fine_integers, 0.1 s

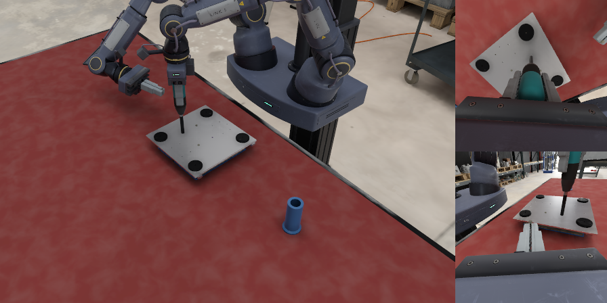R 485 -125 94, -44 88 -17, 89 45 3, 2. L 510 39 174, 0 0 -100, -58 -81 0, 35. Base. Camera 1029 912 872, -46 -58 -67, -79 62 0
48455,-12526,9399,-9318,-15649,-8229,161,50980,3906,17417,-29904,9589,24,3479,0,0,0

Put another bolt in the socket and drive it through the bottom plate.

48339,-12035,9503,-9460,-15323,-8123,0,50976,3921,17012,-29902,9604,28,108,0,-6,-1
